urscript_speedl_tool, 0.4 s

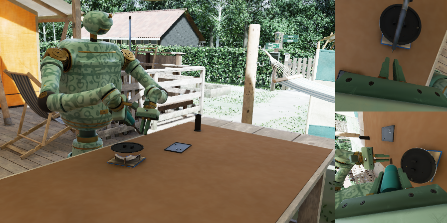R -164 318 1352, 29 63 72, 1 75 -66, 38. L -108 416 1497, -18 88 -45, -93 0 38, 12. Base. Camera 522, 1 20 98, 100 -3 0

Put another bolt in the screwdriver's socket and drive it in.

speedl(in_tool([0.024, -0.013, -0.090, -0.86, -0.24, 0.00]), a=5) # right
rq_move(191) # right
speedl(in_tool([-0.018, -0.028, -0.052, -0.02, -0.10, 0.44]), a=5) # left
rq_move(228) # left
set_base([0.000, 0.000, 0.000])
